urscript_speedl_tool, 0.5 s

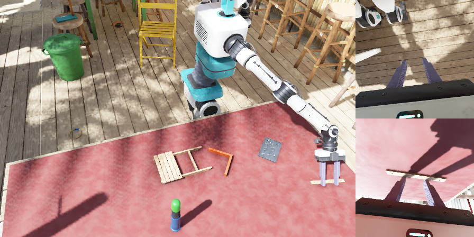R 766 1169 698, 6 76 -65, 100 0 9, 56. L 472 1017 1804, 0 100 0, -32 0 95, 49. Base. Camera 1186, 1 72 69, 100 -1 0

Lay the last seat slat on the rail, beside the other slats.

speedl(in_tool([0.074, 0.001, -0.064, 0.00, 0.00, 0.00]), a=5) # right
rq_move(143) # right
speedl(in_tool([0.000, 0.000, 0.000, 0.00, 0.00, 0.00]), a=5) # left
rq_move(157) # left
set_base([0.000, 0.000, 0.000])
